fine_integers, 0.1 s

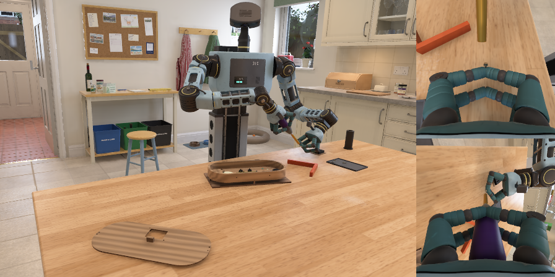R 381 84 915, -11 71 -70, 5 71 71, 0, tips 19 -5 106, 19 6 106, -19 14 108, -19 -13 108. L 358 200 789, 12 -69 -71, -98 -18 0, 0, tips 19 4 109, 19 -4 109, -19 -4 108, -19 4 108. Base. Camera 1630 -737 1228, -91 32 -25, 33 94 2
38121,8423,91497,-89,-27855,-11593,0,1862,-496,10609,1857,642,10579,-1857,1445,10783,-1857,-1345,10789,35844,20005,78861,19352,-16200,7963,0,1857,387,10866,1857,-448,10874,-1857,-428,10795,-1857,417,10798,0,0,0

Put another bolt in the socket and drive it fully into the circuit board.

38112,8419,91521,-104,-27868,-11584,0,1856,182,10041,1857,-432,9584,-1857,-95,9456,-1857,115,9583,35743,19887,78798,19262,-16227,8012,0,1857,-7,10574,1857,135,10380,-1857,108,10415,-1857,-119,10417,0,-6,-3
